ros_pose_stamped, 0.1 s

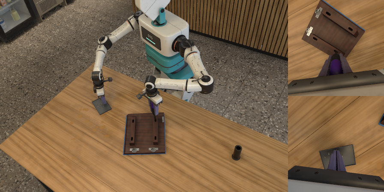R 548 -85 19, 0 0 -100, 44 90 0, 2. L 382 307 142, -1 0 -100, 4 -100 0, 31. Base. Camera 974 1223 1479, -34 -59 -74, -80 59 -10
right_pose: {position: {x: 0.5480, y: -0.0852, z: 0.0195}, orientation: {x: 0.225, y: 0.974, z: 0.000, w: 0.001}}
right_gripper: {position: 0.0017}
left_pose: {position: {x: 0.3823, y: 0.3066, z: 0.1419}, orientation: {x: -1.000, y: -0.022, z: 0.005, w: 0.001}}
left_gripper: {position: 0.0312}
base: {forward: 0.0000, left: 0.0000, turn_left: 0.000}

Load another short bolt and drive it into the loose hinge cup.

right_pose: {position: {x: 0.5429, y: -0.0872, z: 0.0428}, orientation: {x: 0.244, y: 0.969, z: 0.027, w: -0.012}}
right_gripper: {position: 0.0012}
left_pose: {position: {x: 0.3826, y: 0.3075, z: 0.1611}, orientation: {x: -1.000, y: -0.022, z: 0.001, w: 0.001}}
left_gripper: {position: 0.0236}
